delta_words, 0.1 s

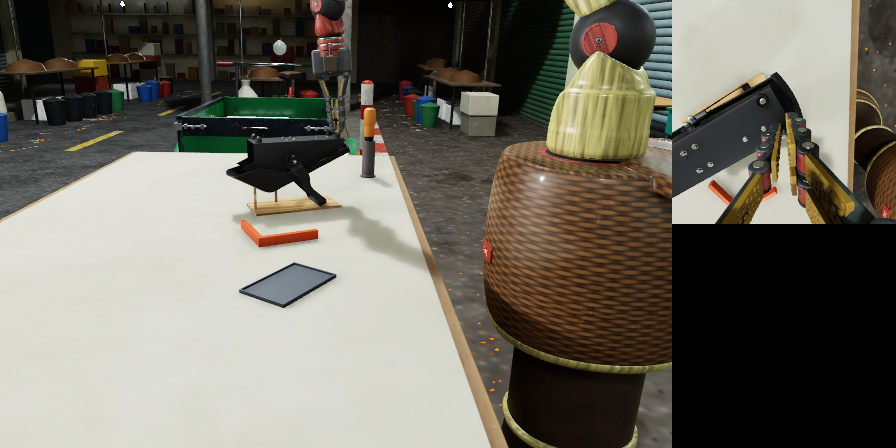R 6 195 1372, 9 100 -3, 99 -9 -9, 6. Base. Camera 400, 0 31 95, 100 -1 0

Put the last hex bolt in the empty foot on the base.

R left 2 down 1 away 2 close 6 B500500500
